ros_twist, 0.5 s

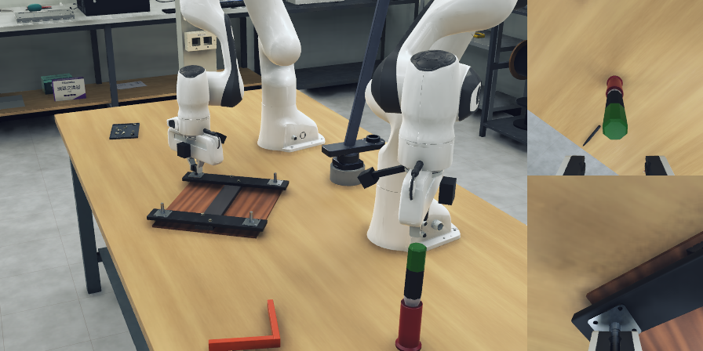R 409 -143 52, 1 1 -100, -39 92 0, 7. L 270 736 257, 0 0 -100, -71 -71 0, 50. Camera 908 1616 789, -34 -86 -39, -93 38 -1

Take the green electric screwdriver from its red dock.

right_twist: {linear: {x: 0.000, y: 0.000, z: -0.006}, angular: {x: 0.00, y: 0.00, z: 0.00}}
right_gripper: {position: 0.000}
left_twist: {linear: {x: 0.000, y: 0.000, z: 0.000}, angular: {x: 0.00, y: 0.00, z: 0.00}}
left_gripper: {position: 0.050}
